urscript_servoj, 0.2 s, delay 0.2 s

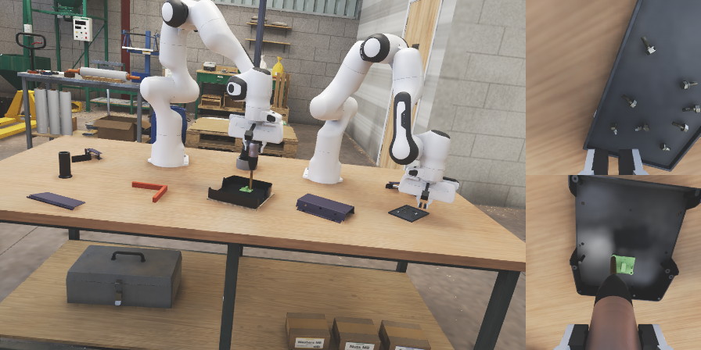R joints 32 6 19 135 -2 40 65, 383 31 191, -1 0 -100, -23 -97 0, 37. L joints -40 23 -5 142 8 15 102, 382 700 37, 0 0 -100, -43 -90 0, 8. Camera 1781 46 527, -95 2 -30, -1 99 10
servoj([0.5516, 0.0971, 0.3261, 2.3581, -0.0361, 0.6936, 1.1373]) # right
rq_move(137) # right
servoj([-0.7032, 0.4022, -0.0878, 2.4746, 0.1361, 0.2688, 1.7802]) # left
rq_move(230) # left

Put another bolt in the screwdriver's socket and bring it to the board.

servoj([0.5511, 0.0991, 0.3254, 2.3642, -0.0374, 0.6854, 1.1366]) # right
rq_move(169) # right
rq_move(227) # left
